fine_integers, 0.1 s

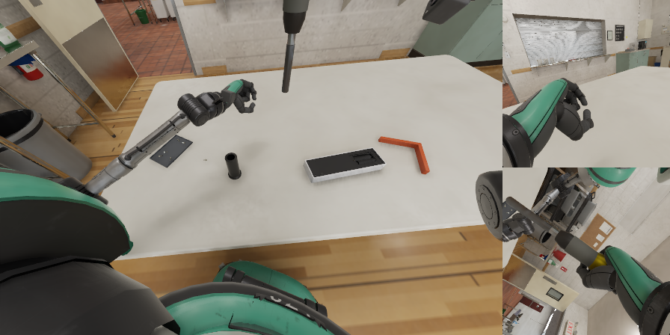R 445 121 510, 57 82 -11, -82 56 -7, 0, tips 36 66 101, 20 35 71, 5 34 71, -9 31 66, -22 30 63. L 610 200 170, 48 -52 -71, -87 -16 -47, 1, tips 17 -35 106, 19 -59 108, 6 -43 74, -10 -40 66, -21 -39 60. Base. Head 20 46. Camera 140 28 499, 53 24 -81, 34 -94 -5
44502,12125,51000,-8506,14980,6667,0,3643,6569,10110,1976,3503,7109,533,3428,7051,-898,3085,6586,-2186,3001,6296,60968,19975,16966,20451,-20124,11920,128,1743,-3490,10618,1865,-5908,10792,617,-4329,7401,-968,-4017,6561,-2123,-3891,5985,0,0,0,3475,8030

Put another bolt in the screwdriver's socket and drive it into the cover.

44467,12123,51045,-8535,15032,6650,0,3424,7350,9659,2145,4403,5805,533,4528,5651,-1020,4231,5082,-2229,3813,4497,61576,24748,15151,22243,-20107,10599,397,1743,-3293,10621,1767,-6102,10792,636,-4335,7372,-970,-4016,6570,-2097,-3864,5997,3,1,0,3472,8031
